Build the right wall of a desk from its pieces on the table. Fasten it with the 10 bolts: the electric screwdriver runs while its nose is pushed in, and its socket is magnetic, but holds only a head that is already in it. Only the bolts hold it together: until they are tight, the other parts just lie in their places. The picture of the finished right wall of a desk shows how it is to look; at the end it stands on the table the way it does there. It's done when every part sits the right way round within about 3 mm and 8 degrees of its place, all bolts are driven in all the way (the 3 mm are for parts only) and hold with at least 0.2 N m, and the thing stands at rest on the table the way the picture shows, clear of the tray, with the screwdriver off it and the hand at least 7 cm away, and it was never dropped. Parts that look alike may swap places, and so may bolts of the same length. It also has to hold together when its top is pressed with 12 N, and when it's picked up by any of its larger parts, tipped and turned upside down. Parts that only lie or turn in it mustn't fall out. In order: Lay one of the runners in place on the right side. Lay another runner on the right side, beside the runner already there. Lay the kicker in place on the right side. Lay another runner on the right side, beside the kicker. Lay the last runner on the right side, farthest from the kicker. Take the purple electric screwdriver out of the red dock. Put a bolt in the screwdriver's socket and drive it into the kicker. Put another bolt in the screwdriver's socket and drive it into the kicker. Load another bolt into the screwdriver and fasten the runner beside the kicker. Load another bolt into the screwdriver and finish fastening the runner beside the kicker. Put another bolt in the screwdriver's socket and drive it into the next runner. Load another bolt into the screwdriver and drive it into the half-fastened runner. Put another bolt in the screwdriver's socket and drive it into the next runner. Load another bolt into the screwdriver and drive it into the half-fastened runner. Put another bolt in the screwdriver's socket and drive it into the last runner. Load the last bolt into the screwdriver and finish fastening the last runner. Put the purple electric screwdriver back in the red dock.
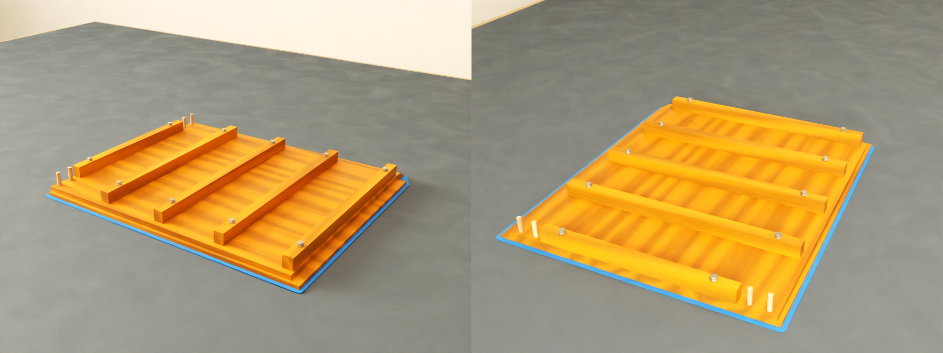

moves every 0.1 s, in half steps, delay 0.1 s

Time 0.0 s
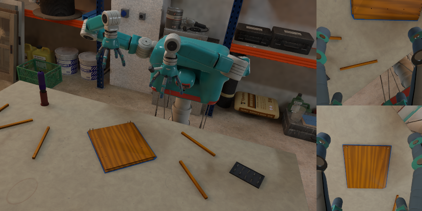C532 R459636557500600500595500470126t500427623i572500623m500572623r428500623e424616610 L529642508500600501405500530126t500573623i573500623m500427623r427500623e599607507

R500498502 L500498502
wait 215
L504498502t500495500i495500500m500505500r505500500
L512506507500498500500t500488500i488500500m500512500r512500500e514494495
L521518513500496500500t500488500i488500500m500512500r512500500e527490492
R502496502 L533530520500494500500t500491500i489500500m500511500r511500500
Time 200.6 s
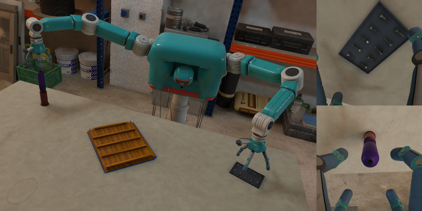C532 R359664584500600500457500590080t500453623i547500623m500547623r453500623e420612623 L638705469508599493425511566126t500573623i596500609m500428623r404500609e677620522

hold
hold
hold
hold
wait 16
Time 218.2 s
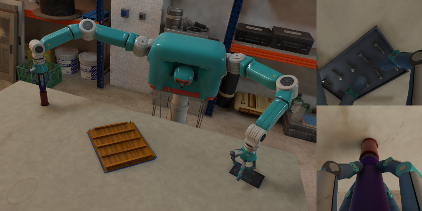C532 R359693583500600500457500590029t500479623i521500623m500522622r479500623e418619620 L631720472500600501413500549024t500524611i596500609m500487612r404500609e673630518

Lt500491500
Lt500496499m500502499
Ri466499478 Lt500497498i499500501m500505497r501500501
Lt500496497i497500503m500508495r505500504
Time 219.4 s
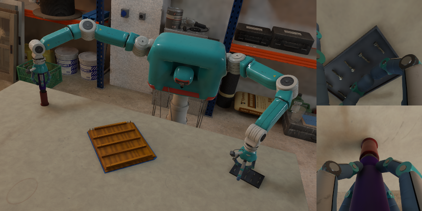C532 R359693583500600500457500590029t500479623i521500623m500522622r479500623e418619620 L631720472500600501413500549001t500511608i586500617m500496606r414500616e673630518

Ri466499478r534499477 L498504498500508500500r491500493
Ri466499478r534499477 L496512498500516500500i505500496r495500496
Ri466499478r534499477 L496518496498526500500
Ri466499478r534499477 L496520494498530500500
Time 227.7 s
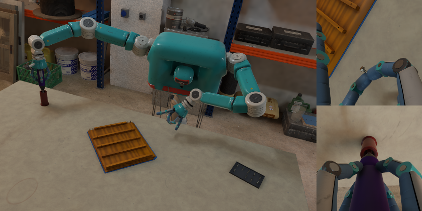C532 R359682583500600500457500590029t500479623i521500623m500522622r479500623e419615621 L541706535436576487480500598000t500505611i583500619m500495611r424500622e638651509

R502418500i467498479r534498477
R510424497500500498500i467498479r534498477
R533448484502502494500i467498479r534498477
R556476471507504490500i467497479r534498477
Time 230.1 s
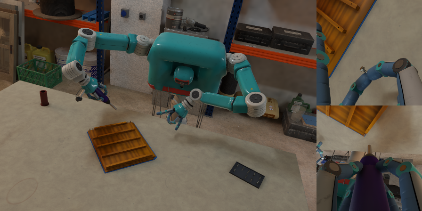C532 R457675531556575536470477593029t500479623i521500623m500521622r479500623e425623581 L541706535436576487480500598000t500505611i583500619m500495611r424500622e638651509

R591506454513506487500i467497479r533497477
R587510451513504487500i467497479r533497477 Lt500496498
R585506449513504485500i467497479r533497477
R587504451515504485500i467497479r533497477
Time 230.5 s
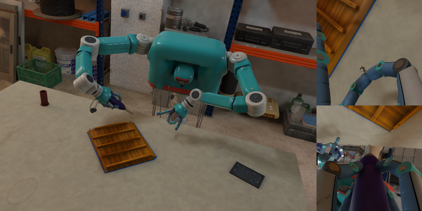C532 R476678520564565542470471591029t500479623i521500623m500521622r479500622e434630567 L541707535436576487480500598000t500505611i583500619m500495611r424500622e638651509

R589506455515504487500i467497479r533497477
R591508458513504487500i467497479r533497477
R584508465511504487500i467497479r533497477e553526451
R574510477511502491500i467497479r533497477
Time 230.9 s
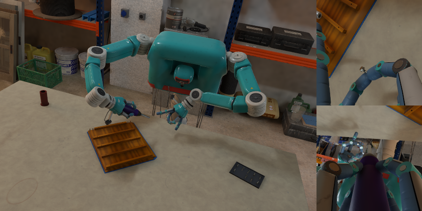C532 R496680511571553546469464588029t500479623i521500623m500521622r479500622e446637555 L541706535436576487480500598000t500505611i583500619m500495611r424500622e638651509

R552510501506502494500i467497479r533497477
R534510526502502496500i467497479r533497477
R518510531i467497479r533497477
R511504523i467497479r533497477
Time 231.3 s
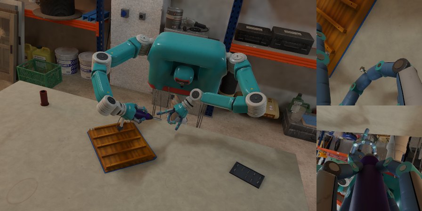C532 R506683512574548548469461587029t500479623i521500623m500521622r479500622e447639554 L541706535436576487480500598000t500505611i583500619m500495611r424500622e638651509

R505500512i467497479r533497477
Ri467497479r533497477
Ri467497479r533497477
Ri467497479r533497477
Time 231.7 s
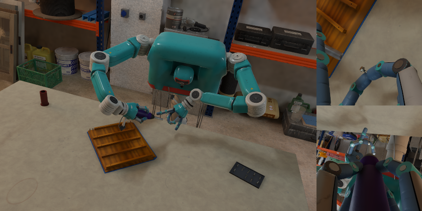C532 R507684514574548548469462587029t500479623i521500623m500521622r479500622e446639555 L541706535436576487480500598000t500505611i583500619m500495611r424500622e638651509

Ri467497479r533497477
Ri467497479r533497477
Ri467497479r533497478
Ri467497479r533497478
Ri467497479r533497477
Ri467497479r533497477
Ri467497479r533497478 Lt500497498
Ri467497479r533497478
Ri467497479r533497477 Lt500498499i503500498m500506495r499500499
Ri467497479r533497477 Li504500497r496500498
Ri467497479r533497478 Li505500497r495500497
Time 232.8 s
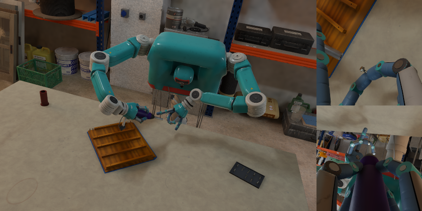C532 R507684514574548548469462587029t500479623i521500623m500521622r479500622e446639555 L541706535436576487480500598000t500505611i583500619m500495611r423500622e638651509

Ri467497479r533497478 Lr495500497
Ri467497479r533497477 Li505500497r496500498
Ri467497479m501468478r533497477
Ri467496479r533497478 Lr498500499
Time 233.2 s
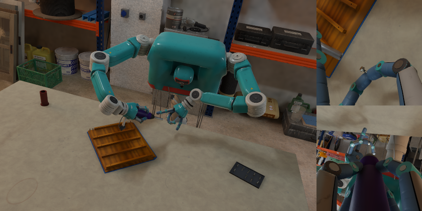C532 R507684514574548548469462587029t500479623i521500623m500521622r479500622e446639555 L541706535436576487480500598000t500505611i587500616m500495611r418500619e638651509

Ri467496479r533497478 Lm500507494
Ri467496478r533497477
Ri467496478m501468478r533497477
Ri467496478m501468478r533497477
Ri467496478m501468478r533497477
Ri467496478m501468478r533497477
Ri467496478m501468478r533496477
Ri467496478m501468478r533496477
R504494504504504504500i467496478m501468478r533496477
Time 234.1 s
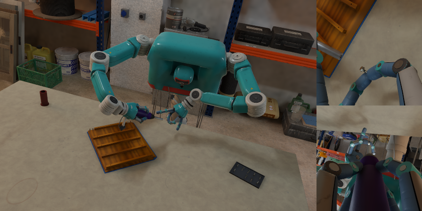C532 R507684514574548548469462587029t500479623i521500623m500521622r479500622e446639555 L541706535436576487480500598000t500505611i588500615m500495611r417500618e638651509

R505492508507510510500i467496478m501468478r533496477
R511488515513518519500i467496478m501468478r533496477
R515484521518526525500i467496478m501468478r533496477
R517484523520530529500i467496478m501468478r533496477
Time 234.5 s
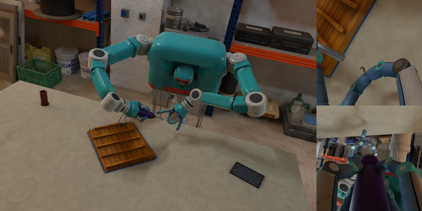C532 R509683516573553543486450586029t500479623i521500623m500521622r479500622e442635558 L541706535436576487480500598000t500505611i588500615m500495611r417500618e638651509

R517484521520530529500i467496478m501468478r533496477
R515486517517524523500t500525485i467496478m501468478r533496477
R511492513511516515500i467496478m501468478r533496477
R507496508506508506500i467496478m501468478r533496477
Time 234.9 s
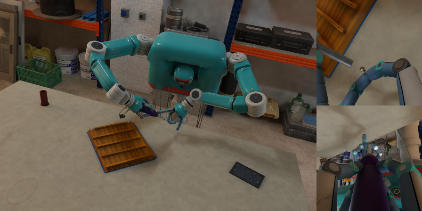C532 R513681520570561537510440579029t500479623i521500623m500521622r479500622e440628560 L541706535436576487480500598000t500505611i588500615m500495611r417500618e638651509

R506496506502502502500i467496478m501468478r533496477
Ri467496478m501468478r533496477 L502496502
Ri467496478m501468478r533496477
Ri467496478m501468478r533496477
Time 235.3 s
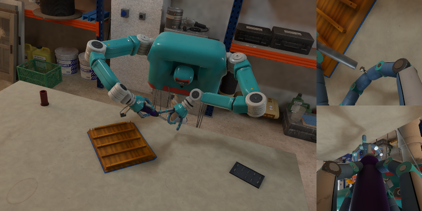C532 R513681520570561537512439579029t500479623i521500623m500521622r479500622e440627560 L541706535436576487480500598000t500505611i588500615m500495611r417500618e638651509

Ri467496478m501468478r533496477
Ri467496478m501468478r533496477
Ri467496478m501468478r533496477
Ri467496478m501468478r533496477
Ri467496478m501468478r533496477
Ri466496478m501468478r533496477
Ri466496478m501468478r533496477
Ri466496478m501468478r533496477
Ri466496478m501468478r533496477
Ri466496478m501468478r533496477
Ri466496478m501468478r533496477
Ri466496478m501468478r533496477
R502496502i466496478m501468478r533496477
R504498506i466496478m501468478r533496477
R505500508i466496478m501468478r533496477e502494498
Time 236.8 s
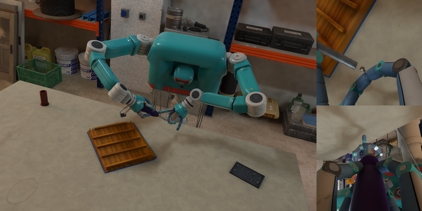C532 R514682521570561537511439579029t500479623i521500623m500521622r479500622e440627560 L541706535436576487480500598000t500505611i588500615m500495611r417500618e638651509

R506500506i466496478m501468478r533496477
R506498504i466496478m501468478r533496477
R504500504i466496478m501468478r533496477
R502496502498498500500i466496479m501469479r533496478
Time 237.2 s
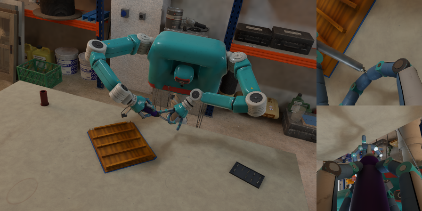C532 R515683521570561537512440579029t500479623i521500623m500521622r479500622e440627560 L541707535436576487480500598000t500505611i588500615m500495611r417500618e638651509

R502496502488490495500i466496479m501469479r533496478 L500494502
R502494504486488493500i466496478m501469479r533496478
R502496504504502500500i466496478m501468479r533496478 Li499500500m500508493r501500500
R502496504519516509500i466496478m501469479r533496478 Lt500497498i498500501m500509492r503500501
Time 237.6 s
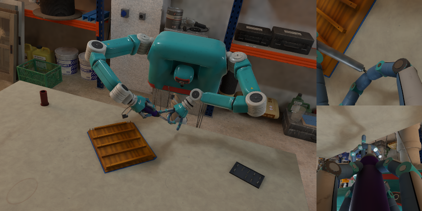C532 R515683521570561537508442581029t500479623i521500623m500521622r479500622e440627560 L541706535436576487480500598000t500505611i588500615m500495611r417500618e638651509

R502494502521520511500i466496478m501469479r533496478 Li496500502r504500502
R502494502513512509500i466496478m501469479r533496478 Li494500503r504500502
R500496504498498500500i466496478m501469479r533496478 Li494500503r504500502
R500498502486488493500i466496478m501469479r533496478 Li494500503
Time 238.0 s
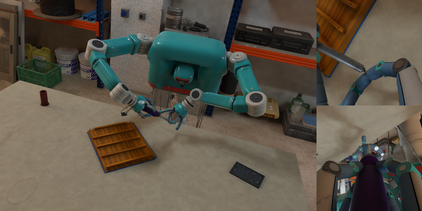C532 R515683522570562537517436575029t500479623i521500623m500521622r479500622e440626560 L541706535436576487480500598000t500505611i582500618m500495611r422500620e638651509

R500496502488490493500i466496478m501469479r533496478 Li495500503r503500501
Ri466496478m501469479r533496478 Li496500502r502500501
Ri466496478m501469479r533496478 Li496500502
Ri466496478m501469479r533496478
Ri466496478m501469479r533496478
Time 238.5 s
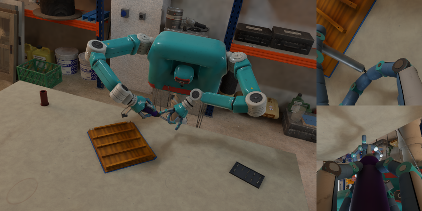C532 R515683522570561537512440579029t500479623i521500623m500521622r479500622e440627560 L541706535436576487480500598000t500505611i576500622m500495611r425500622e638651509

Ri466496478m501469479r533496478
Ri466496478m501469479r533496478
Ri466496478m501469479r533496478
Ri466496478m501469479r533496478
Ri466496478m501469479r533496478
Ri466496478m501469479r533496478
Ri466496478m501469479r533496478
Ri466496478m501469479r533496478
Ri466496478m501469479r533496478
Ri466496477m501469479r533496477
Ri466496477m501469479r533496477
Ri466496477m501469479r533496478
Ri466496477m501469479r533496478
Ri466496477m501469479r533496478
Ri466496477m501469479r533496478
Ri466496477m501469479r533496478
Ri466496477m501469479r533496478
Ri466496477m501469479r533496478
Ri466496477m502469479r533496478
Ri466496477m502469479r533496478
Ri466496477m502469479r533496478
Ri466496477m502469479r533495478
Ri466495477m502469479r533495478
R502494502500498500500i466495477m502469479r533495478
R502494502492492496500i466495477m502469479r533495478
R502496502483484491500i466495477m502469479r533495478
R502496504479482489500i466495477m502469480r533495478
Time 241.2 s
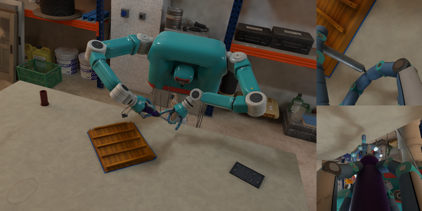C532 R515683521570561537507443582029t500479623i521500623m500521622r479500622e440628560 L541706535436576487480500598000t500505611i575500622m500495611r425500622e638651509

R502496504483484491500i466495477m502469479r533495478
R502496502498498498500i466495477m502469479r533495478
R500496502516514507500t500524486i466495477m502469480r533495478
R500496502527522514500i466495477m502469479r533495478
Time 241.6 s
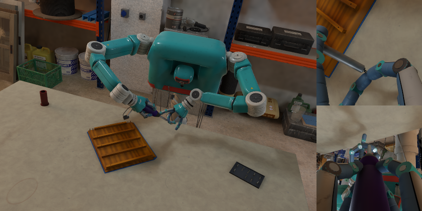C532 R515683522570561537501448585029t500479623i521500623m500521622r479500622e440628560 L541706535436576487480500598000t500505611i575500622m500495611r425500622e638651509

R502494502531526516500t500525485i466495477m502469480r533495478
R502496502531526516500i466495477m502469480r533495478
R502496504525522514500i466495477m502469480r533495478
R502496504508506504500i466495477m502469480r533495478
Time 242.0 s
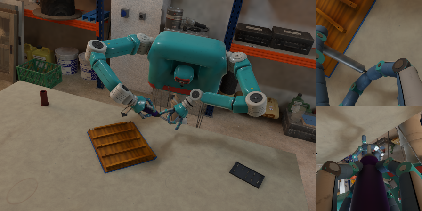C532 R515683522570561537522432570029t500479623i521500623m500521622r479500622e441626560 L541706535436576487480500598000t500505611i575500622m500495611r425500622e638651509

R502494502488490495500i466495477m502469480r533495478
R502496502481482491500t500524486i466495477m502469480r533495478
R500496502481482489500t500525485i466495477m502469480r533495478
R500496502488488493500i466495477m502469480r533495478
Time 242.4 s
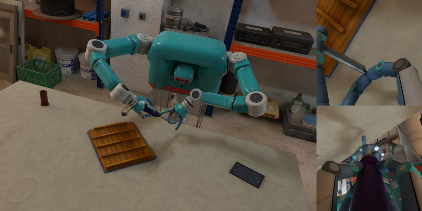C532 R515683522570561537516437576029t500479623i521500623m500521622r479500622e440627560 L541706535436576487480500598000t500505611i575500622m500495611r425500622e638651509

R502496502496496498500i466495477m502469480r533495478
Ri466495477m502469480r533495478
Ri466495477m502469480r533495478
Ri466495477m502469480r533495478
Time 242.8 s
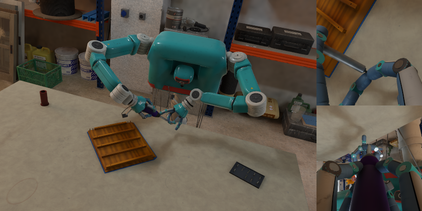C532 R515683522570561537512439578029t500479623i521500623m500521622r479500622e440628560 L541706535436576487480500598000t500506611i575500622m500495611r425500622e638651509

Ri466495477m502469480r533495478
Ri466495477m502470480r533495478
Ri466495477m502470480r533495478
Ri466495477m502470480r533495478
Ri466495477m502470480r533495478
Ri466495477m502470480r533495478
Ri466495477m502470480r532495478
Ri466495477m502470480r532495478
Ri466495477m502470480r532495478
Ri466495477m502470480r532495478
Ri466495477m502470480r532495478
Ri465495476m502470480r532495478
Ri465495476m502470480r532495478
Ri465495476m502470480r532495478
Ri466495476m502470480r532495478
Ri465495476m502470480r532495478
Ri466495476m502470480r532495478
Ri466495477m502470481r532495479
Ri466495477m502470481r532495479
Ri466495476m502470480r532495478
Ri466495476m502470480r532495478
Ri466495477m502470481r532495479
Ri466495477m502470481r532495479
Ri466495477m502470481r532495479
Ri466495476m502470480r532495478
Ri466495477m502470481r532495479
Ri466495477m502470481r532495479
Ri466495477m502470481r532495479
Ri465495477m502470481r532495479
Ri465495477m502470481r532495479
Ri465495477m502470481r532495479
Ri466495477m502470481r532495479
Ri466495477m502470481r532495479
Ri465495477m502470481r532495479
Ri465495477m502470481r532495479
Ri465495477m502470481r532495479
Ri466495477m502470481r532495479
Ri466495477m502470481r532495479 L500498502t500498499m500506495
Ri465495477m502470481r532495479 Lt500499500m500502499
Ri465495477m502470481r532495479 Lt500501500m500499500
R500494502i466495477m502470481r532495479 Lt500503500m500497500
Rt500524486i466495477m502470481r532495479 Lt500504500m500496500
